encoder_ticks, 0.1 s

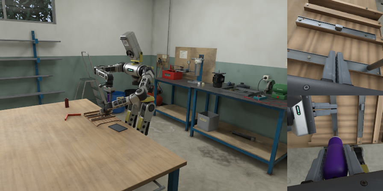R joints 86 7 -94 96 -95 85 80, 372 50 193, 1 0 -100, 17 -98 0, 33. L joints 52 38 -84 79 -60 42 -81, 447 54 51, 0 -79 -62, -100 0 1, 2. Torso joints 454. Base. Camera 1187 1719 708, -57 -78 -25, -81 58 3
3029,2124,973,3140,967,3018,2955,33,2640,2479,1097,2942,1365,2525,1130,2,454,0,0,2048

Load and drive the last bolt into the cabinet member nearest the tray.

3022,2121,967,3137,959,3013,2955,24,2639,2478,1097,2940,1365,2526,1129,6,454,0,0,2048
